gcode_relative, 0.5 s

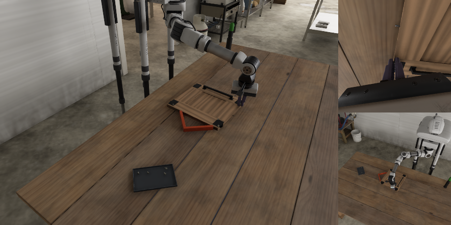R 803 -265 30, -5 18 -98, -96 -29 0, 5. Base. Camera 1021 -1238 672, -44 67 -60, 83 55 0

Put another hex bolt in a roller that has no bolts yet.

G91 G1 X-3.4 Y0.2 Z-1.0 A0.3 B0.1 C-20.6 S4.5
